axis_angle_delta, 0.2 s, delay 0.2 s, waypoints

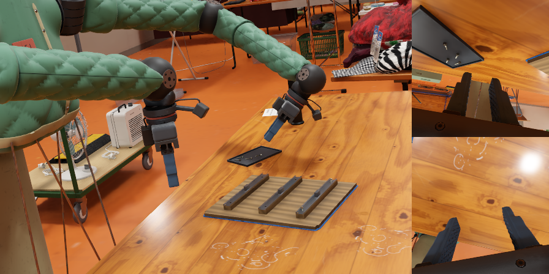R 600 -211 202, 0 -1 -100, 50 -87 1, 60. L 614 391 84, -62 -29 -72, 31 -94 11, 26. Camera 1190 -1274 635, -41 87 -29, 91 38 -15

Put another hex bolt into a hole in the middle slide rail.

right position: 0.0 0.0 0.0; rotation: -0.02 0.11 0.99 0.8
left position: -4.4 4.3 -1.7; rotation: 0.04 0.99 0.13 15.5
